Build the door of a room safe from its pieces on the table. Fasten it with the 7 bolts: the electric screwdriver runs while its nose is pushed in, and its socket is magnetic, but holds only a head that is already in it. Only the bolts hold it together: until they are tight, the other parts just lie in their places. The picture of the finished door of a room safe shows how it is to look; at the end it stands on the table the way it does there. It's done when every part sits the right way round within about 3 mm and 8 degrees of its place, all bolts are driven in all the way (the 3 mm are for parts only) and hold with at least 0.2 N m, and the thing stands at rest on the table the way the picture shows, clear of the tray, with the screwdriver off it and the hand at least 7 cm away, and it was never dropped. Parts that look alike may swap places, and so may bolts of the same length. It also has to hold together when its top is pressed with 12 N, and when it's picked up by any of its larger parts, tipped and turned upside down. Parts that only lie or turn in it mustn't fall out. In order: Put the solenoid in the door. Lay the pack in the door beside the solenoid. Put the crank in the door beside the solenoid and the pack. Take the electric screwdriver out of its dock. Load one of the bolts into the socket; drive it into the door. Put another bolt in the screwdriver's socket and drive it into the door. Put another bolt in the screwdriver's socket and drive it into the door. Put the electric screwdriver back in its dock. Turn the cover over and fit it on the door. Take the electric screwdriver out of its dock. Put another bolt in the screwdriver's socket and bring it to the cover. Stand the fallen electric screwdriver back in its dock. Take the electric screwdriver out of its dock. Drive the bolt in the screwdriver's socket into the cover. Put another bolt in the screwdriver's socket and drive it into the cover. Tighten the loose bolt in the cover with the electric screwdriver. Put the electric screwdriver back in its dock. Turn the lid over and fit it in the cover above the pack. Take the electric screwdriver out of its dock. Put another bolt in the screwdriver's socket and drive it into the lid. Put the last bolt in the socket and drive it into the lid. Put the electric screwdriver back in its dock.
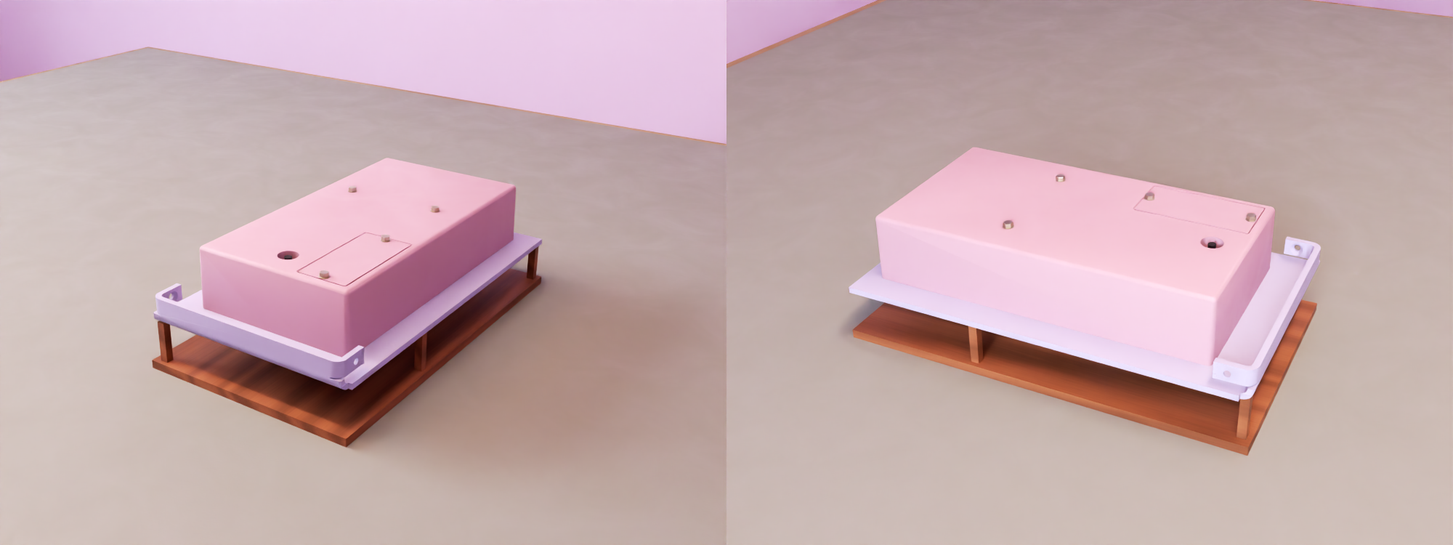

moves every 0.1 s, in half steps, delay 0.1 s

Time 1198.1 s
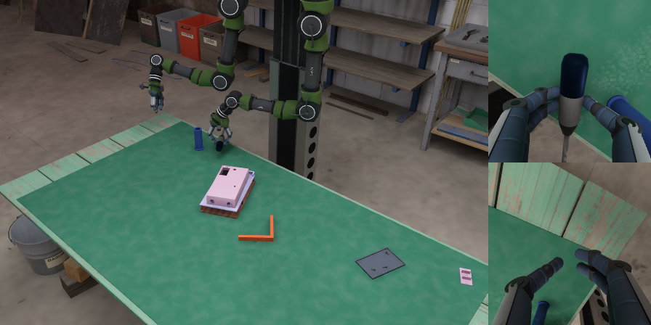C533 R388773797500600500524500597018t500482646i512516646m488517646e475731792 L470789737501600501401501511029t500525645i512479646m488479646e571733711

L501496496
hold
hold
hold
hold
hold
hold
hold
hold
hold
hold
hold
hold
hold
hold
hold
hold
hold
Lm500517493
hold
hold
hold
hold
hold
hold
hold
hold
hold
hold
Li500516494
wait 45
L502494500502498500500
L500490500511492498500
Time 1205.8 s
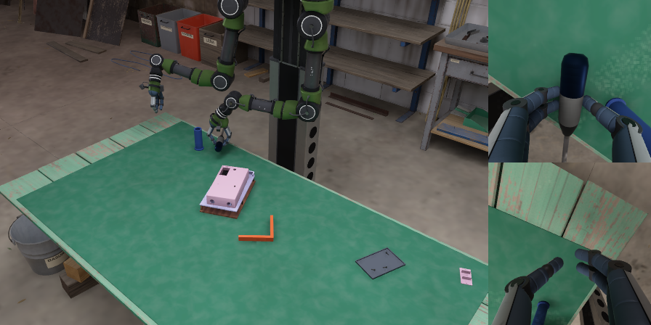C533 R388773797500600500524500597018t500482646i512516646m488517646e475731792 L470789737501600500401500511029t500526645i512479646m488479646e571733711

L498482500519484495500
L496476499528478491500
L494470497533474488500
L494468499537470486500
L496468499539470487500
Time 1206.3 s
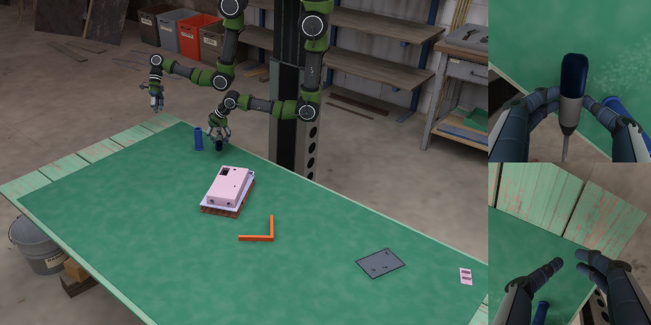C533 R388773797500600500524500597018t500482646i512516646m488517646e475731792 L469786737505599515400505499029t500526645i512479646m488479646e569733712

L496470499539468487500
L496470499539468485500
L496470497537468484500
L494468497537470484500i500516495
L494470497538470482500
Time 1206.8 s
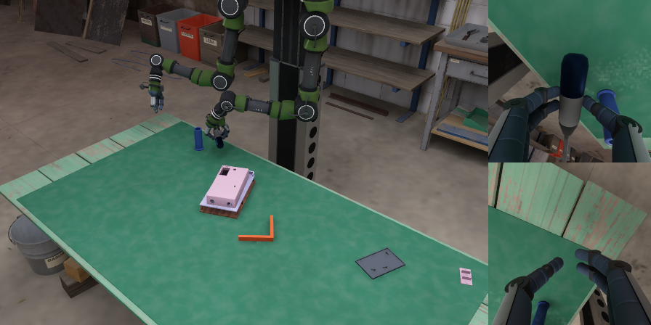C533 R388773797500600500524500597018t500482646i512516646m488517646e475731792 L468780737508589544404519479029t500526645i512479646m488479646e567733712

L494468499538470482500
L494470499536470482500
L494470499536470482500
L494470499536470482500
L494470499536468480500
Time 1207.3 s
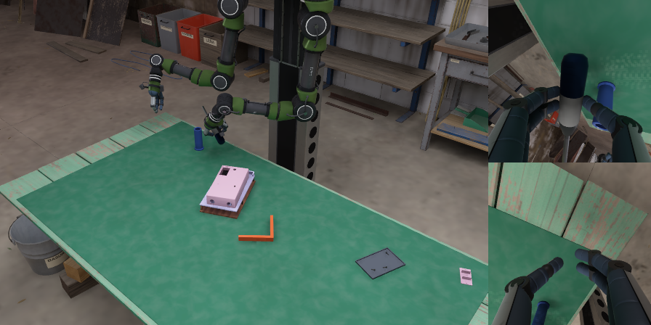C533 R388773797500600500524500597018t500482646i512516646m488517646e475731792 L466774738507575566413537467029t500526645i512479646m488479646e564732711

L496470499536468480500
L496470499536470478500
L496472501536470478500
L496472501536470478500
L496472501536470478500
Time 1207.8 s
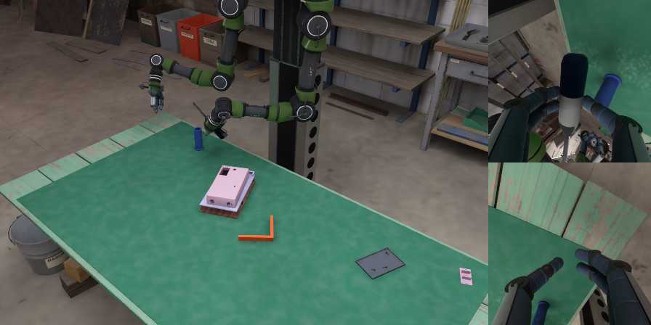C533 R388773797500600500524500597018t500482646i512516646m488517646e475731792 L465769738501558582426556462029t500526645i512479646m488480646e563732711

L494472501534472478500
L493472503535472476500
L493472503535472476500
L495472503535472476500
L497470504535472476500
